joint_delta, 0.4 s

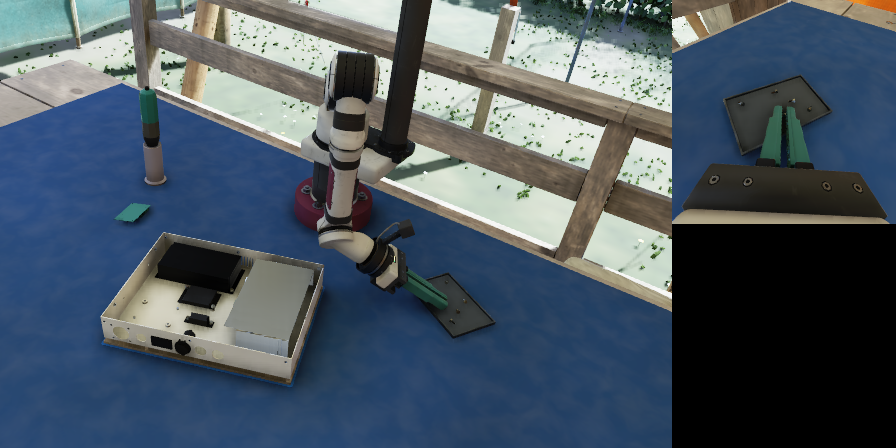R joints -31 57 129 77 69 -26, 131 321 17, -41 74 -53, 88 48 0, 6. Camera 969 546 768, -71 -39 -58, -54 84 9

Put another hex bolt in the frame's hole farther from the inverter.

R500499499499498504515
